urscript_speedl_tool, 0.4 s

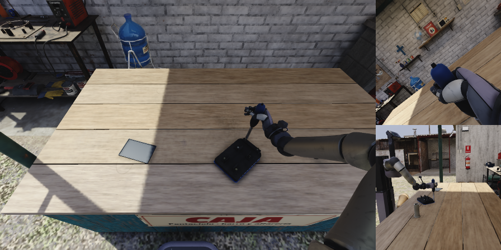R 242 468 476, -87 0 50, 50 2 87, 0, tips 12 40 101, 17 39 104, 4 39 102, -9 34 98. Base. Head 0 50. Camera 662, 0 77 64, 100 0 0

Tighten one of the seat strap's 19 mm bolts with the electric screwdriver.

speedl(in_tool([-0.003, 0.000, 0.001, 0.00, 0.00, 0.00]), a=5)
rq_move(255)
set_thumb([0.000, 0.000, 0.000])
set_index([0.000, 0.000, 0.000])
set_middle([0.000, 0.000, 0.000])
set_ring([0.000, 0.000, 0.000])
set_base([0.000, 0.000, 0.000])
set_head([0.00, 0.00])
